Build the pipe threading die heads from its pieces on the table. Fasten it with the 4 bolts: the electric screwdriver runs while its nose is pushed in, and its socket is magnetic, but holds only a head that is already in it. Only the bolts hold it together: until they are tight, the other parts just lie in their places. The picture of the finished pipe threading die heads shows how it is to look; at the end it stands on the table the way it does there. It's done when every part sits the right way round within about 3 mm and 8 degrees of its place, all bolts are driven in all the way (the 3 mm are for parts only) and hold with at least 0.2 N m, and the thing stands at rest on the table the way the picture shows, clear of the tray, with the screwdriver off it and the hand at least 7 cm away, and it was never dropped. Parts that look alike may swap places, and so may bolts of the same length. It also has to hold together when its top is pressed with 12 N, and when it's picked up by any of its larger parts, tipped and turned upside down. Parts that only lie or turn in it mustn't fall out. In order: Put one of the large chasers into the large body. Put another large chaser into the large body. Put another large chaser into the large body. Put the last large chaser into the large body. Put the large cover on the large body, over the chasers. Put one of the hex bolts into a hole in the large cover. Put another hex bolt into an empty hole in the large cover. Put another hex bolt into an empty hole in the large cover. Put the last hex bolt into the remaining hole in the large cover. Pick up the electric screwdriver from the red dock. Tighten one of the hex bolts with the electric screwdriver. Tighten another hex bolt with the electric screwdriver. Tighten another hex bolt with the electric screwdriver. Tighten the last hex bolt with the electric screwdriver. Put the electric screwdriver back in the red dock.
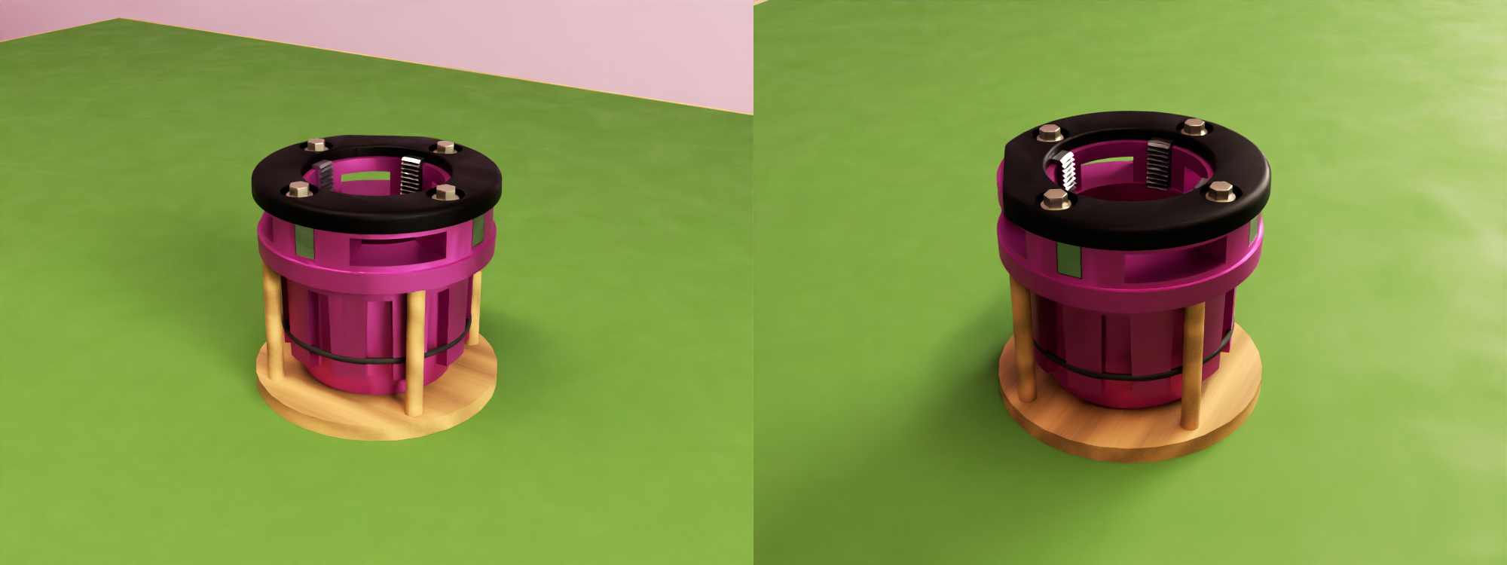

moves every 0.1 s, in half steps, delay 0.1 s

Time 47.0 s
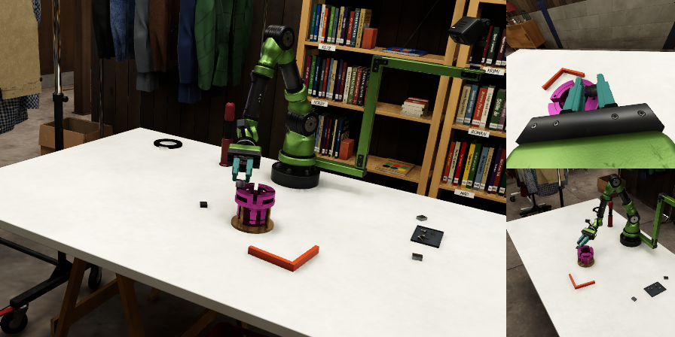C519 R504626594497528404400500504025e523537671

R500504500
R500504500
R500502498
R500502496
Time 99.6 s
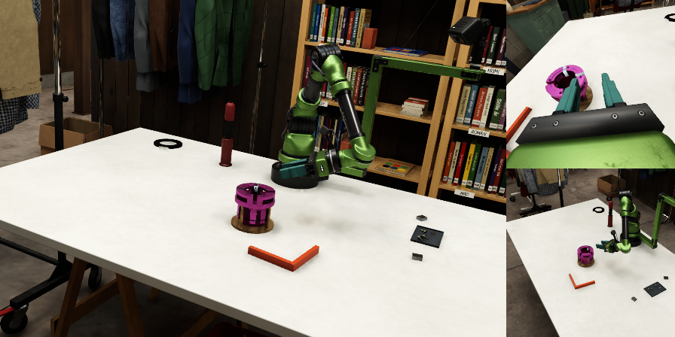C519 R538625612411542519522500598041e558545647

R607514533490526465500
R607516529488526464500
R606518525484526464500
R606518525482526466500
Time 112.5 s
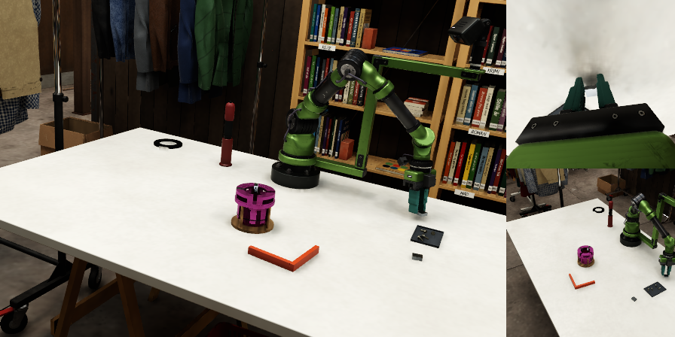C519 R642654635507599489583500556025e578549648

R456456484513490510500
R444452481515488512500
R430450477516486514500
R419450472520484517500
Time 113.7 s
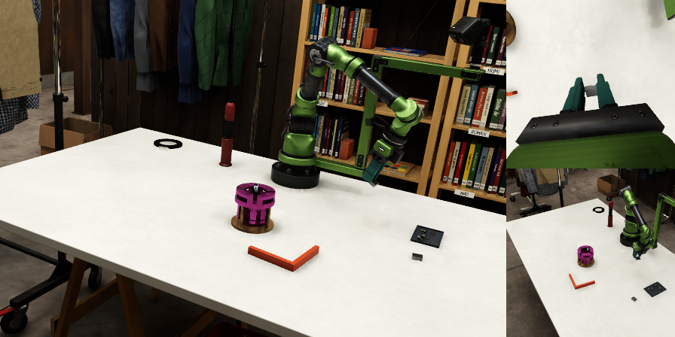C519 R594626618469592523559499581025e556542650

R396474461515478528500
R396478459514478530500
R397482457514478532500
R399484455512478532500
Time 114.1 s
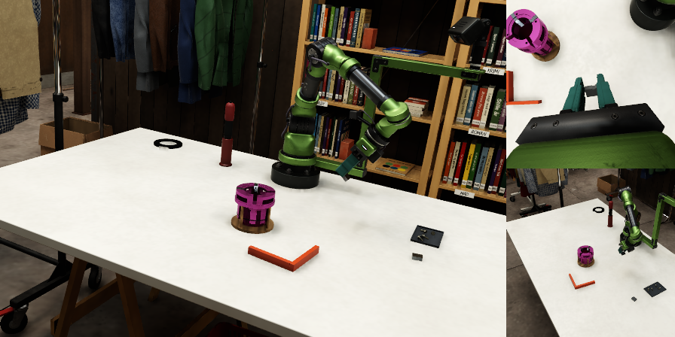C519 R572620610448581527545499589025e555543649

R399486455510478531500e498510486
R397490455510478533500
R395494455510478533500
R399498455508476533500
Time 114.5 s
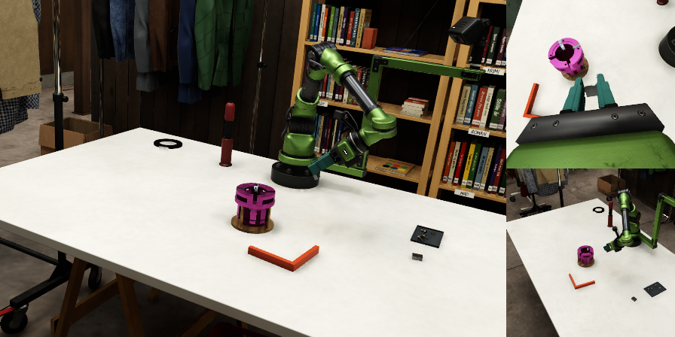C519 R547617600424561523529500596025e555546645

R403504456506476533500
R407510456504478531500
R414516459503480529500
R428520463501482524500e483524474
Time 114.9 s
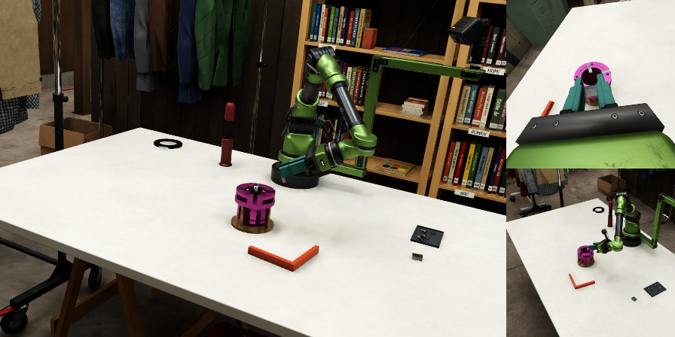C519 R526618590410541512513500599025e553550641

R445522471502486518500
R459520477500490514500
R473518487499494510500
R487514494500496504500
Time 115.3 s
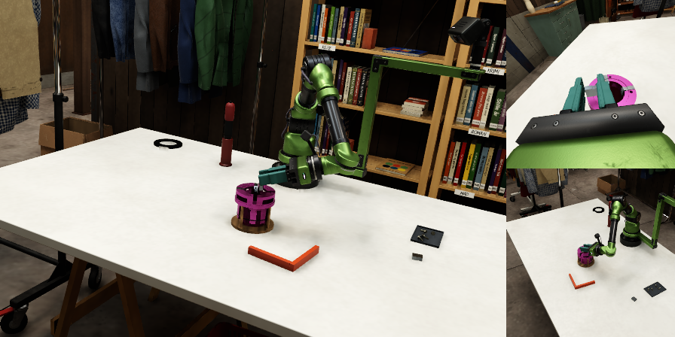C519 R515623585404529504505500600025e551554636

R496510498
R500508500
R500506500
hold
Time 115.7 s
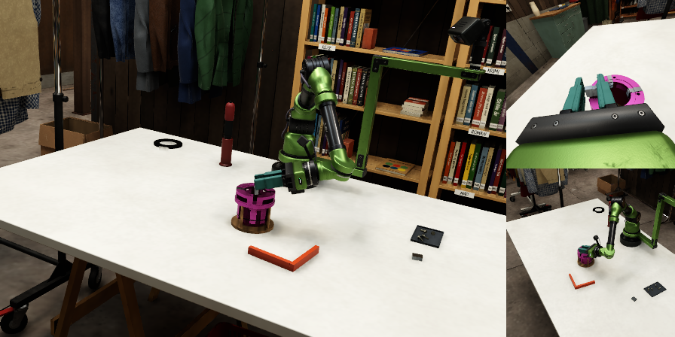C519 R514625584404528503503500600025e551555636

hold
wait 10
R500502500
R500504500
R500506500
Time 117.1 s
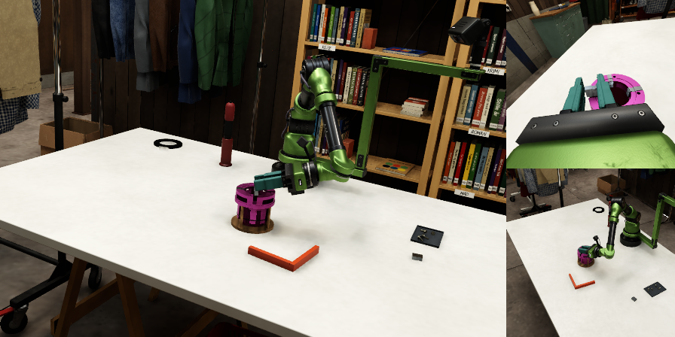C519 R514625584404528503503500600025e550555636

R500506500
R498504500
R498504500
R498502502
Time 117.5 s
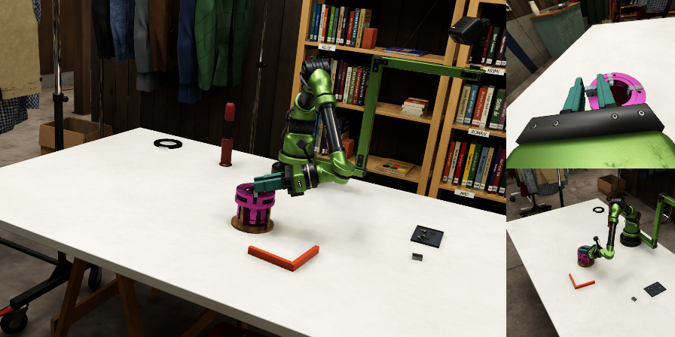C519 R513627584404528503503500600025e550556635

R498502502500500502500
hold
R498502500500500504500
R500502498501500508500
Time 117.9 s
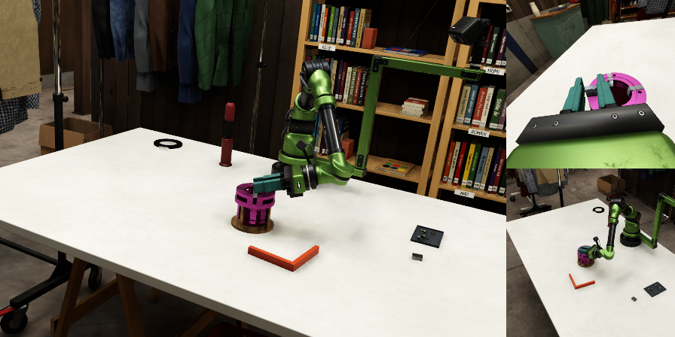C519 R513627585404527503503500600025e550556635

R502504498501500510500
R502506498501500512500
R504506500501500512500
R504508500501500512500
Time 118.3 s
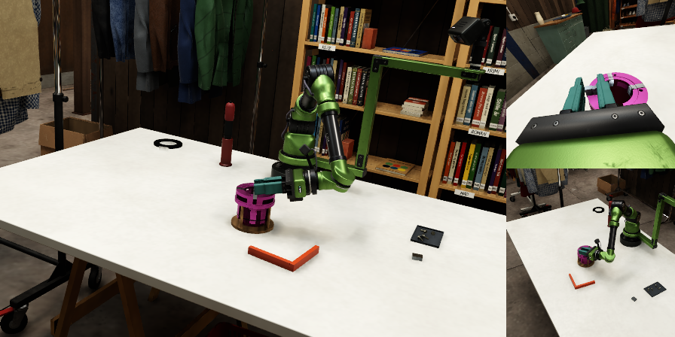C519 R514628584402519503503500600025e553559633

R504508499499500510500
R502508498
R500508500
R500508500
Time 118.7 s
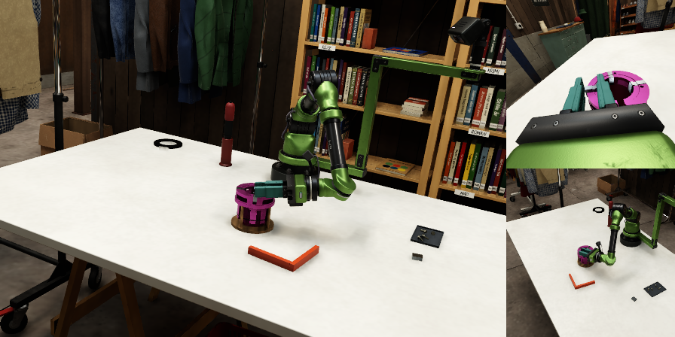C519 R514630584401514503503501600025e556562630

R500508502
R500506502
R500504502
R500502502
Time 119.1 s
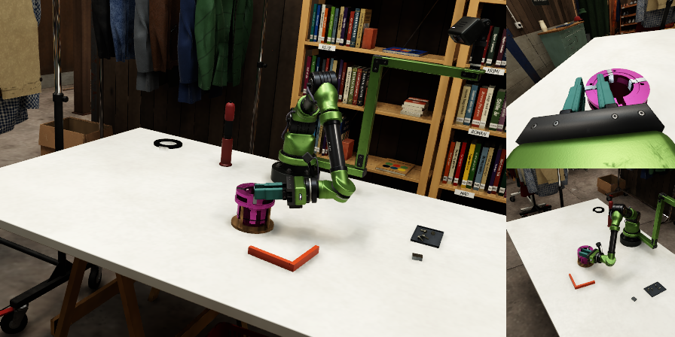C519 R514631585401514503503500600025e556563630

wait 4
R500502500500500500514
R500502500500500500506
hold
hold
R500500500
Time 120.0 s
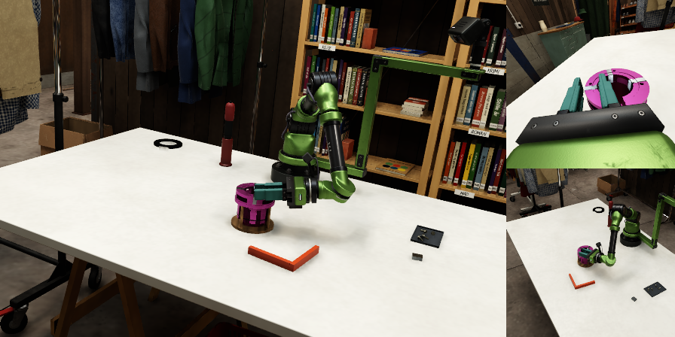C519 R514631585401514503503500600031e556563630

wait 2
R500498504
R499498506
R499500506
hold
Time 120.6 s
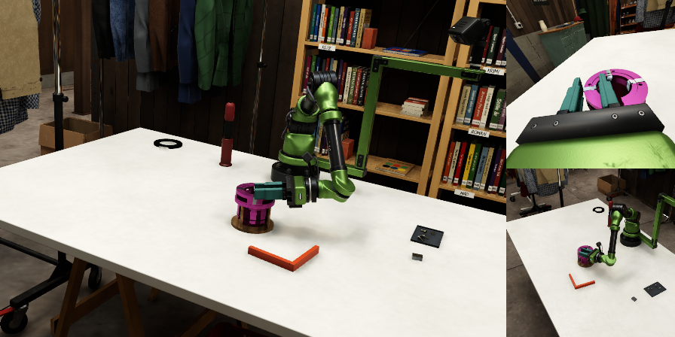C519 R514631585401514503503500600031e556563630

hold
R500500500
R500498498
R500496496
R500488496
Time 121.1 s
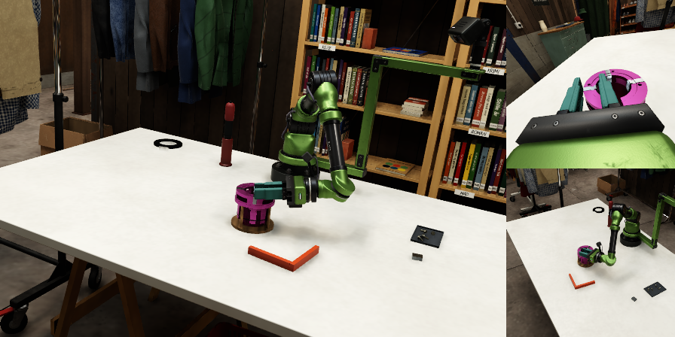C519 R514631585401514503503500600031e556563630

R500482498
hold
hold
hold
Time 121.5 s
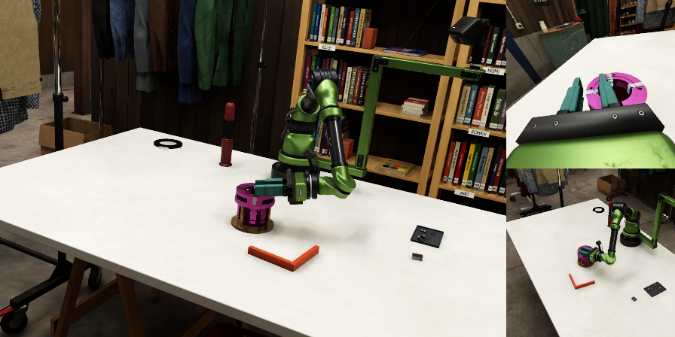C519 R514629585401514503503501600031e556561631

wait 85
R500498500
R500496500
R500494500
R502490496500498498500
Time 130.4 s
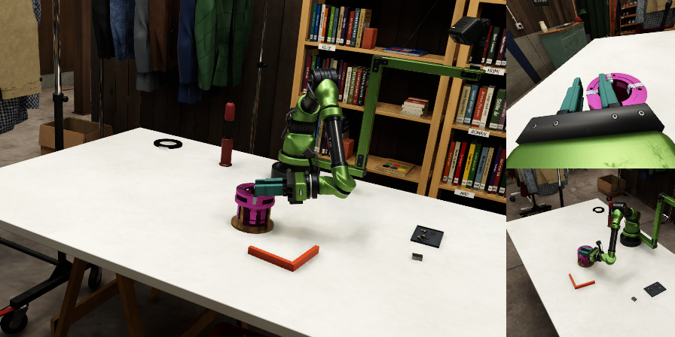C519 R514628585401514503503500600031e556561631

R505486493500496496510
R516486486501492490500
R529488477500486484500e488478517
R544492467501480478500
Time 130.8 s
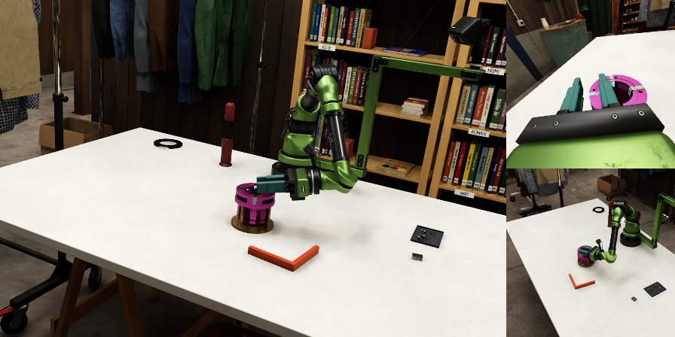C519 R516626583402518500500500600031e556558633

R556498457503472472500
R573504449506466465500
R590512445509462461500
R599516446511460459500e478488511
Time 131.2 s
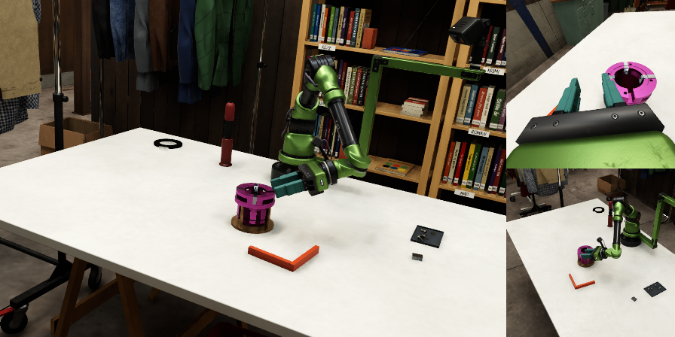C519 R531625573412542479476499597041e552552638

R601520452515458460500
R602520456519458460500
R604520460521460462500
R603524468523462465500e482518484
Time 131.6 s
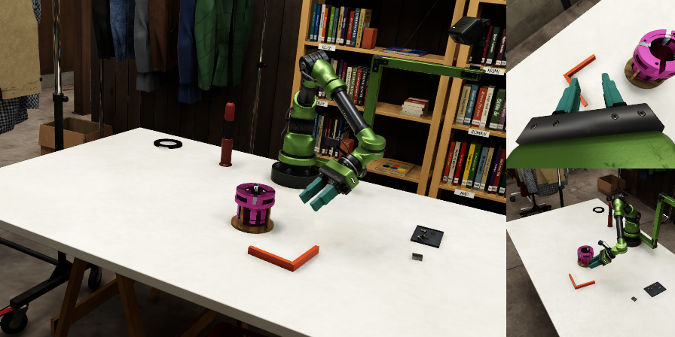C519 R550629563434565463451499587041e549552639

R606526475524462467500
R607526481528462469500
R608526487529462473500
R608526491529462475500e513550463
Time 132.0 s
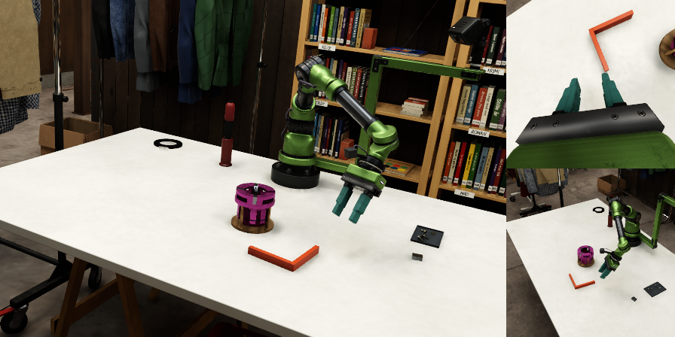C519 R573634558463585463428500570041e547557634

R607528495531464478500
R607528501533464480500
R604526507530466482500
R596528510530468486500
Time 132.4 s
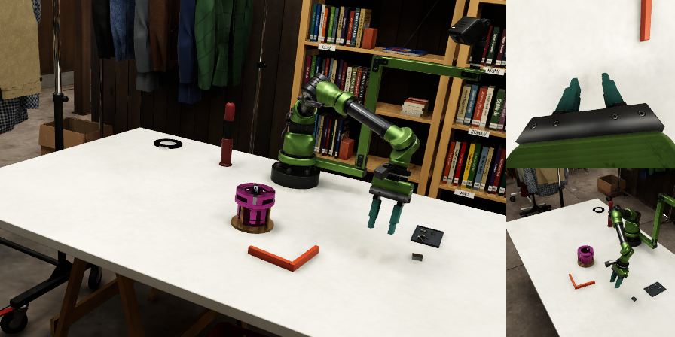C519 R597640557487597478412499547041e554569626

R585530513528470489500
R569530513523476491500
R555526509519482492500
R540524505513486496500
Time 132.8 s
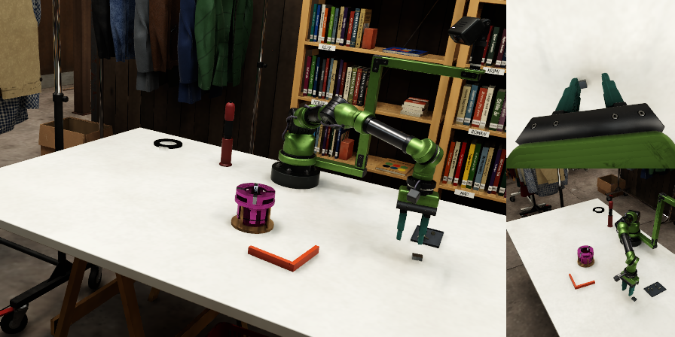C519 R615646559499600498404500527041e569583622

R526520503508490499500
R514514502
R506508499
R500504498500500500500
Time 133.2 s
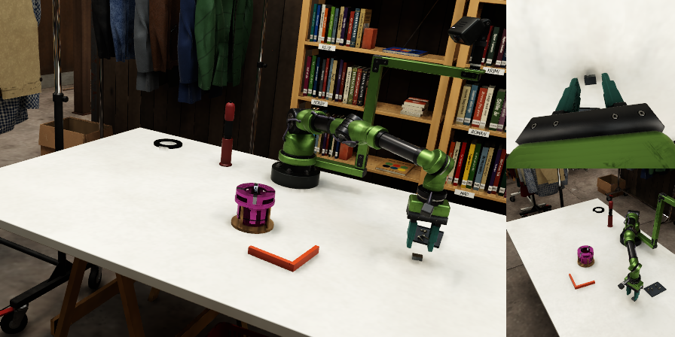C519 R622650560501600505402500520041e581594623

hold
hold
R500500498
hold
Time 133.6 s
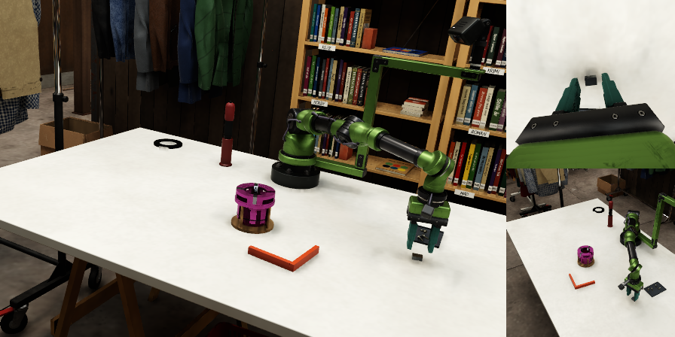C519 R622651560501600505402500520041e581594624

hold
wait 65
R500508498500502500500
R500516498500506500500
R500526500500508498500
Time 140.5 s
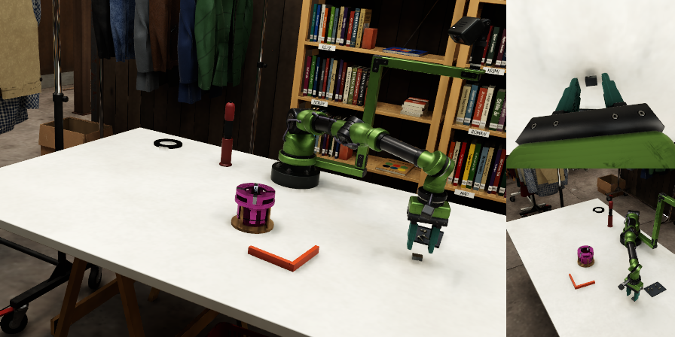C519 R622651560501600505402500520041e582595624

R498532500500508498500
R498530500500506500500
R500526500
R500516498
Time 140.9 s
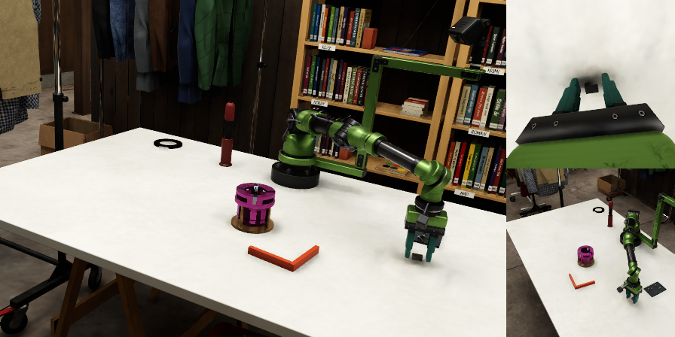C519 R622657560502600505403500526041e580596623

R500508498
hold
R500502500
R500502500500500500460
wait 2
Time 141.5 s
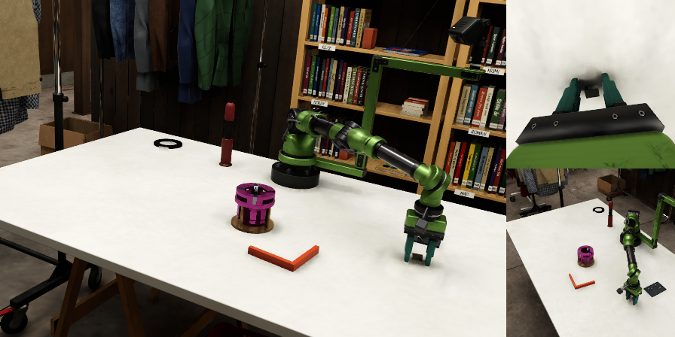C519 R622660559501600505403500526041e580598623

hold
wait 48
R502500500
R500498500
R500492500
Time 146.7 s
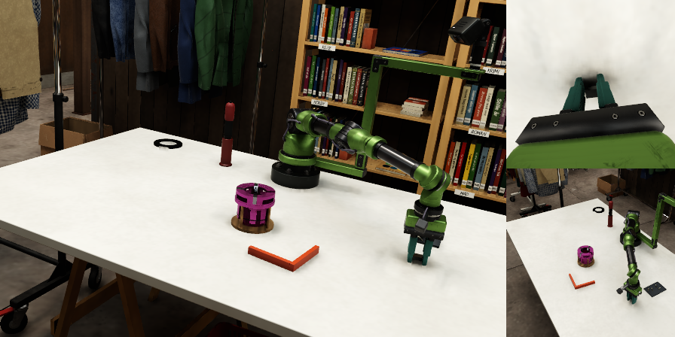C519 R622660559501600505403500526025e580598623

R500484500
R500480500
R496478500498502502500
R491474495494506503500
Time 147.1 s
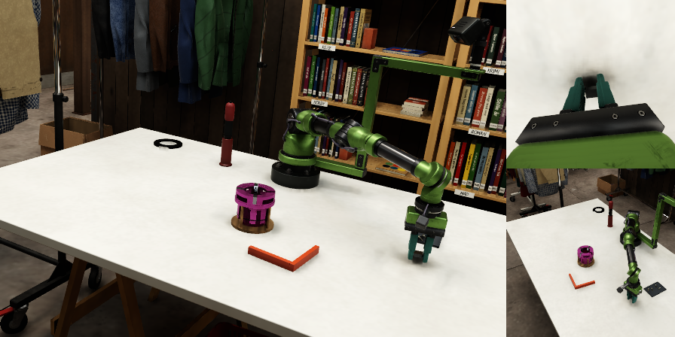C519 R622657559501600505403500526025e580596623

R481474488488510502500
R472476482481514506500e446452493
R462478479475518509500
R453482476468524512500
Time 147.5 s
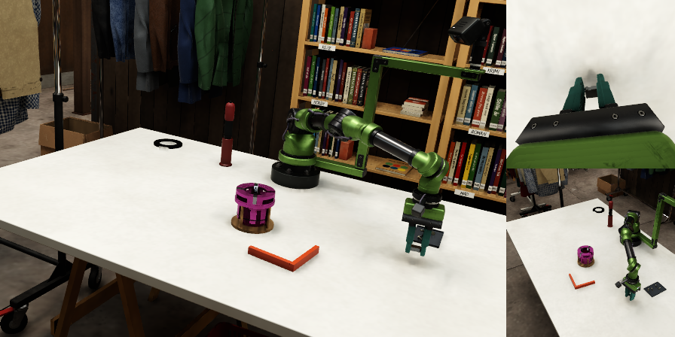C519 R618652557498600496406500533025e572588622

R439488474464530518500
R428492479461534523500
R419492490458536527500
R413492503458536529500
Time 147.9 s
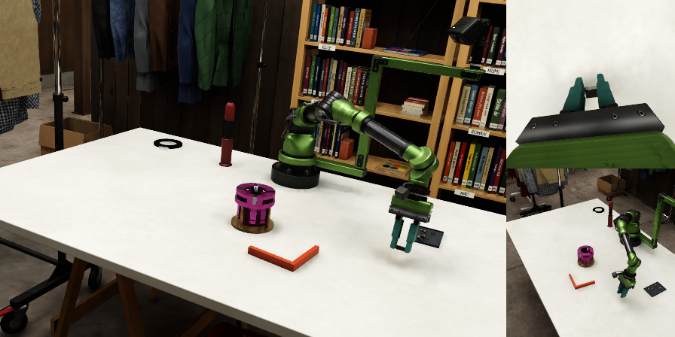C519 R605649552482594472415499552025e564576624

R407494519462538532500
R407494535463538536500e514470520
R409494549467538538500
R414496562471536539500
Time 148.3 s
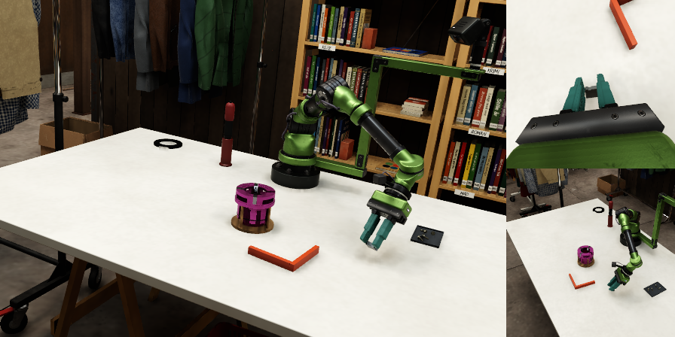C519 R585648556451575455432500573025e564567628

R417500570475534539500
R424502573477532537500
R435504572482530534500e532514500
R447506566486526531500
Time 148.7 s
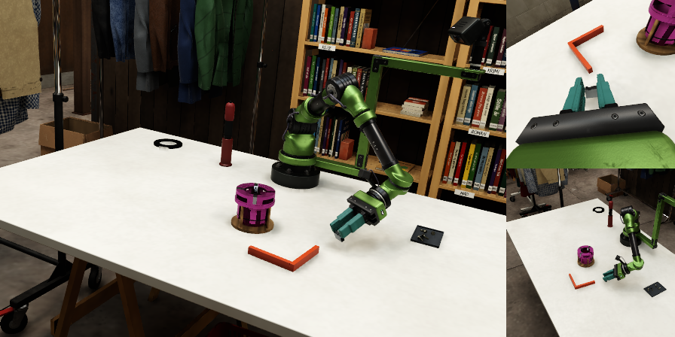C519 R567647570423548458452500588025e571565632

R461510558491520525500
R472514545494516519500
R482518530495510511500
R490516519497506506500
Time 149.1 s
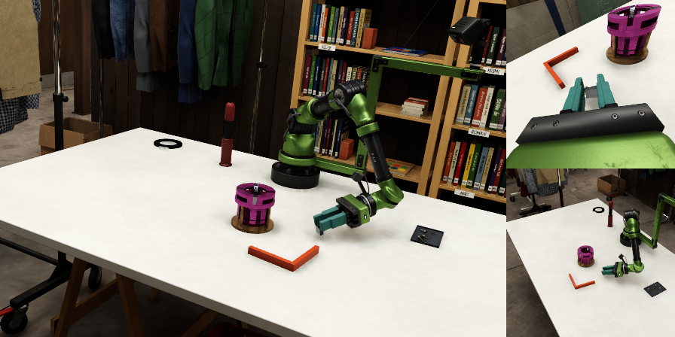C519 R558649582410529467466500594025e576569631

R497514508
R500512502
R500508500
R500504500
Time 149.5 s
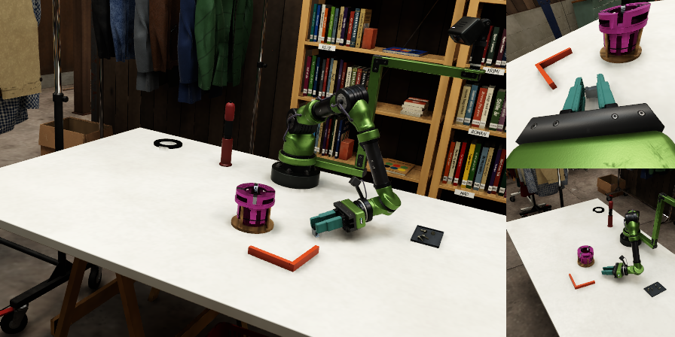C519 R556652584408526469468500595025e578572630

hold
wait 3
R500504500500500500515
R500504500500500500512
hold
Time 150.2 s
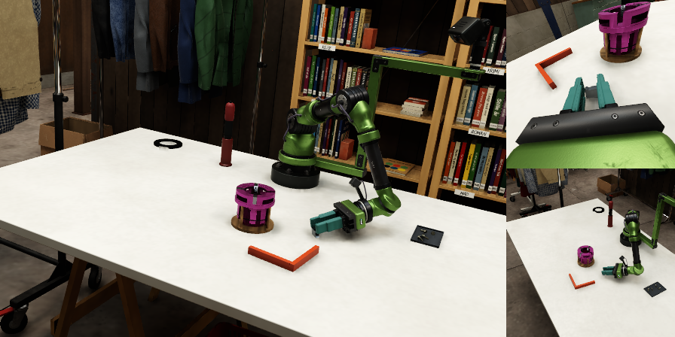C519 R556653584408525469468500595033e578572630

hold
hold
hold
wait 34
R500496500
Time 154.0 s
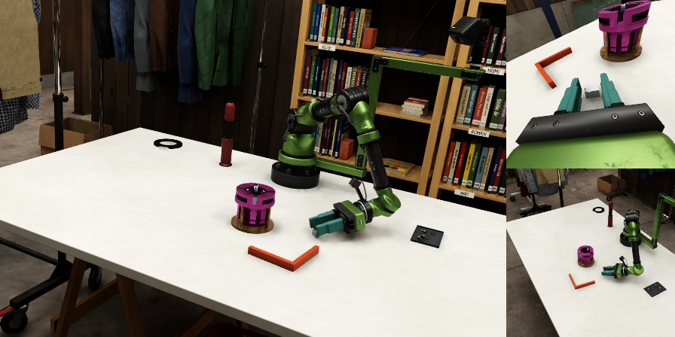C519 R556653584408526469468500595037e578572630

R500492500
R500488500
R500482500
R498474502503500494500
